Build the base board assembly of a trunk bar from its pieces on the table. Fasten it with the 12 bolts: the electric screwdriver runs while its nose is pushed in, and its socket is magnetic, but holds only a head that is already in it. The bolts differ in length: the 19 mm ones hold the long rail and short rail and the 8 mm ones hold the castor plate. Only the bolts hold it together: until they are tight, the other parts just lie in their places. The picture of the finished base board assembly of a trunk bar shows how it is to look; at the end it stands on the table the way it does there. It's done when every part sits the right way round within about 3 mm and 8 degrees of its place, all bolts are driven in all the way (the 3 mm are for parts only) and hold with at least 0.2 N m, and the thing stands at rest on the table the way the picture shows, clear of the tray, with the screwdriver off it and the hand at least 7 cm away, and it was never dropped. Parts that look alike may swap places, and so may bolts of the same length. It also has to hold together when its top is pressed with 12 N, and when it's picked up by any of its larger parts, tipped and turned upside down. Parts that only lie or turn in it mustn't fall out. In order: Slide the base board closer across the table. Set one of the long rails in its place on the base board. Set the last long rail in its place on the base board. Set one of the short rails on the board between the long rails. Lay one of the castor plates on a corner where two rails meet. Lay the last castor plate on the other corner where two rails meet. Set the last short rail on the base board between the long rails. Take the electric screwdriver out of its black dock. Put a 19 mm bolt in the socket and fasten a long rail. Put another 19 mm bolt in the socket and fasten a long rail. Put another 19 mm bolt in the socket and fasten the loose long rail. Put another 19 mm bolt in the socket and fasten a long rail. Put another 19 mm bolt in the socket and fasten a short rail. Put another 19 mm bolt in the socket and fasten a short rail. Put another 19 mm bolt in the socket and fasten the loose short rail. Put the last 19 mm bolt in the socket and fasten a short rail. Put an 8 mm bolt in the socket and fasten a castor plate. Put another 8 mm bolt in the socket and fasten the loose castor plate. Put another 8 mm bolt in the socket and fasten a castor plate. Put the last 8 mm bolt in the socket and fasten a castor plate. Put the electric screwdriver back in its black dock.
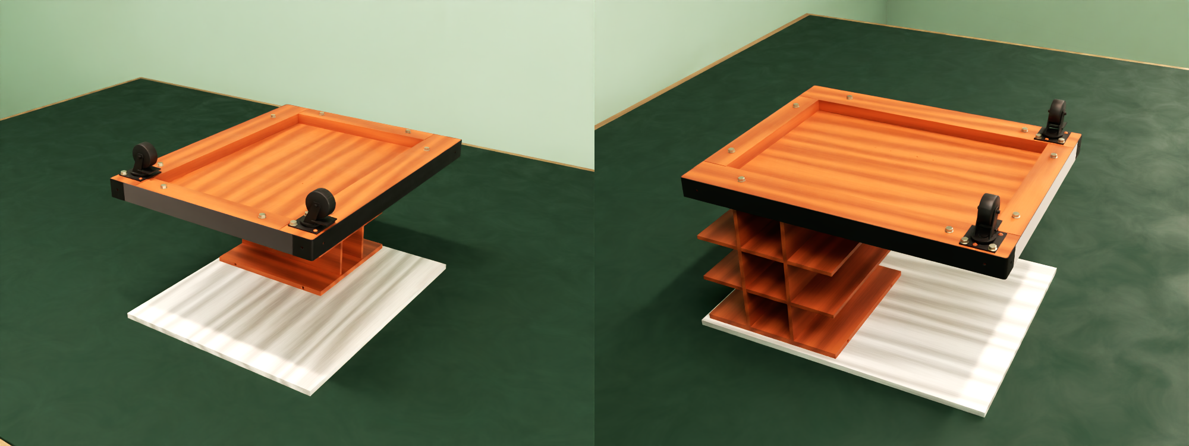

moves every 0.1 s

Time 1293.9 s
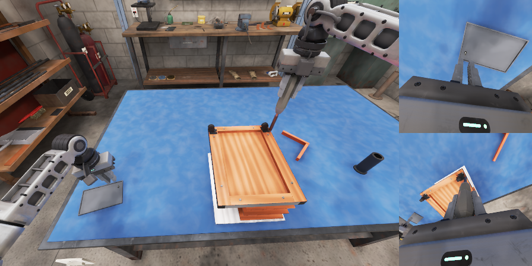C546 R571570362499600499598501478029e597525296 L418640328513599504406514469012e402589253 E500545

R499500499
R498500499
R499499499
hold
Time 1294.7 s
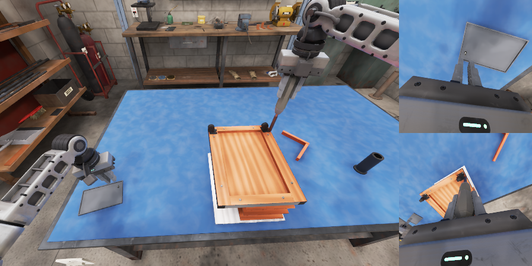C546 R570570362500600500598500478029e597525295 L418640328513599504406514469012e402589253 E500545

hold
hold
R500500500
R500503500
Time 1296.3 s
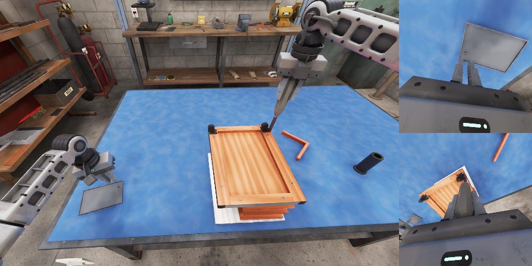C546 R570572362500600500598500478029e597526296 L418640328513599505406514469012e402589254 E500545

R500507500
hold
hold
hold
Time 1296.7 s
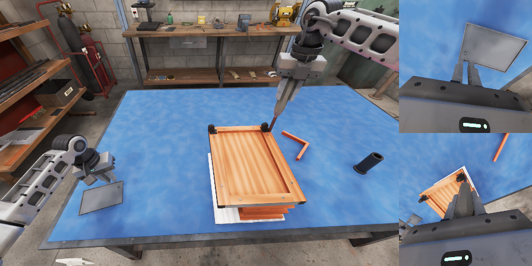C546 R570572362500600500598500478029e597526296 L418640328513599505406514469012e402589254 E500545

R501507500
R501508500
hold
hold
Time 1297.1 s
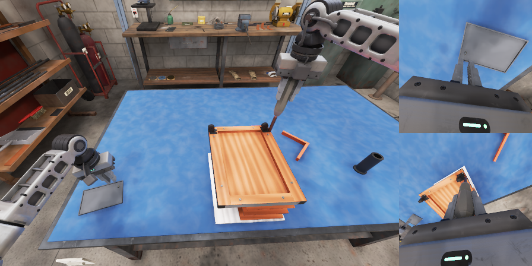C546 R570572362500600500598500478029e598526296 L418640328513599505406514469012e402589254 E500545

hold
hold
R501508500
hold
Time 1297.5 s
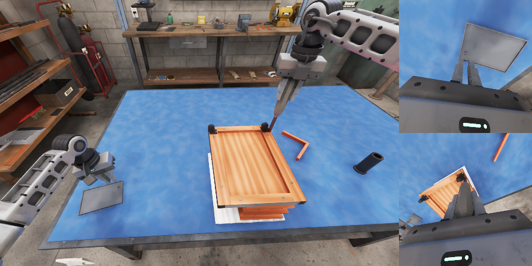C546 R570572362500600500598500478029e598526296 L418640328513599505406514469012e402589254 E500545

hold
R500508500
hold
hold
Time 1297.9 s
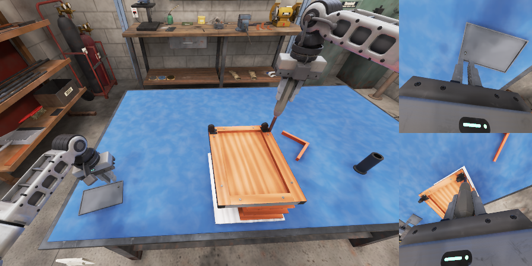C546 R570573362500600500598500478029e598526296 L418640328513599505406514469012e402589254 E500545

R501508500
R501509500
hold
hold
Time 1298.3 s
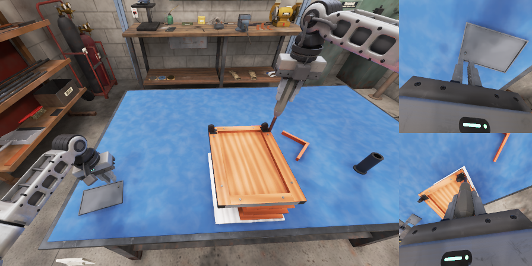C546 R570573362500600501598500479029e598527296 L418640328513599505406514469012e402589254 E500545

hold
hold
hold
R501508500
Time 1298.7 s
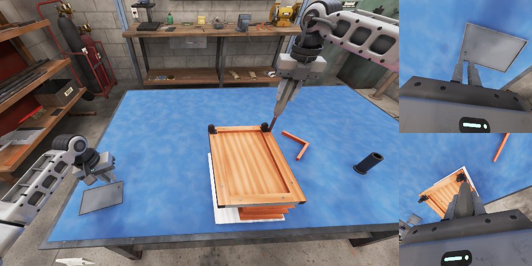C546 R570573362500600501598500478029e598527296 L418640328513599505406514469012e402589254 E500545

hold
hold
hold
hold
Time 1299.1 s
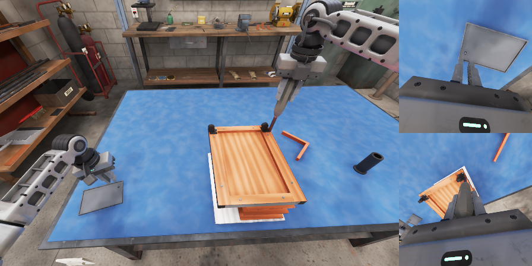C546 R570573362500600501598500478029e598527296 L418640328513599505406514469012e402589254 E500545

hold
hold
hold
hold
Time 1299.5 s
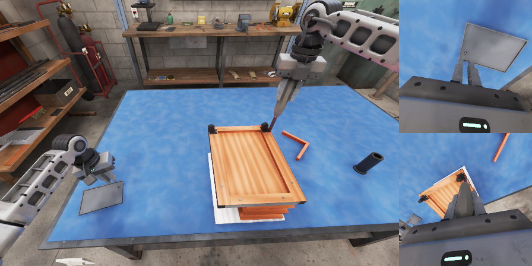C546 R570573362500600501598500478029e598527296 L418640328513599505406514469012e402589254 E500545

hold
hold
hold
hold
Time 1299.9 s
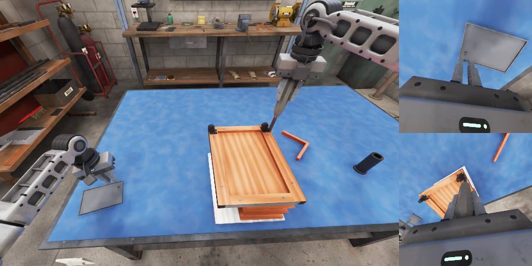C546 R570573362500600501598500478029e598527296 L418640328513599505406514469012e402589254 E500545

hold
hold
hold
hold
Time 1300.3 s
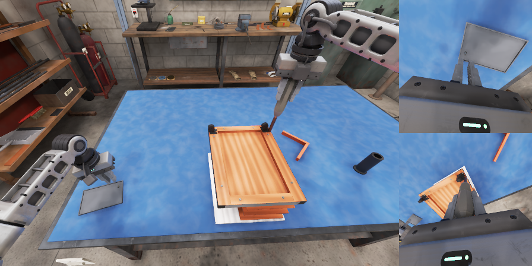C546 R570573362500600501598500478029e598527296 L418640328513599505406514469012e402589254 E500545

hold
hold
hold
hold
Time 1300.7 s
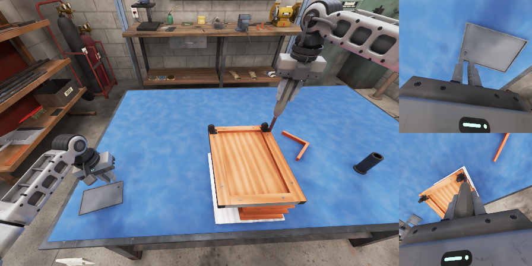C546 R570573362500600501598500478029e598527296 L418640328513599505406514469012e402589254 E500545

hold
hold
hold
hold
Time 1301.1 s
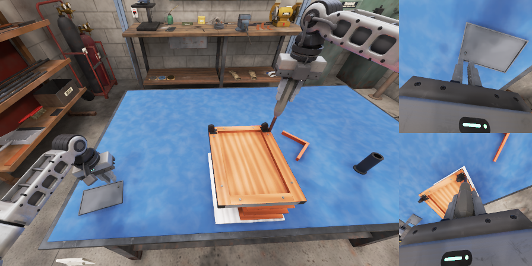C546 R570573362500600501598500478029e598527296 L418640328513599505406514469012e402589254 E500545

hold
hold
hold
L500501501
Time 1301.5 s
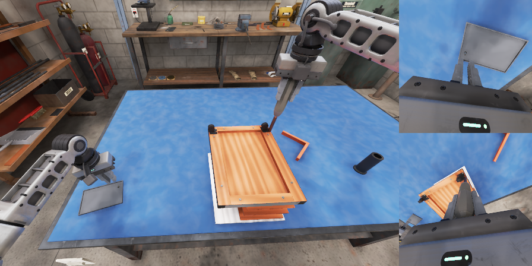C546 R570573362500600501598500478029e598527296 L418640328513599505406514469012e402589254 E500545

L501506502
L502512503
L502515504
L502516503
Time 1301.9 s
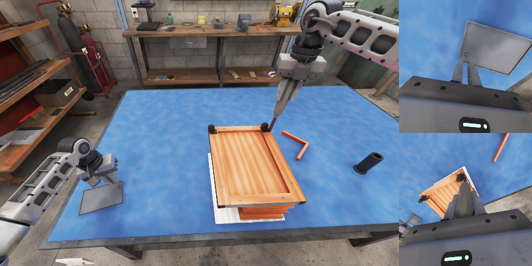C546 R570573362500600501598500478029e598527296 L418645329513599505406514469012e403590255 E500545

L502514503
L502510502
L502508501
L502508500
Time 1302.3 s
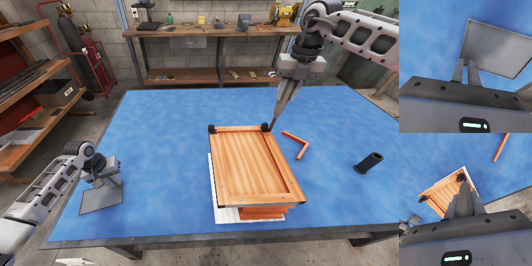C546 R570573362500600501598500478029e598527296 L419649329513599505406514469012e405591255 E500545

L501506500
L501504501
hold
hold
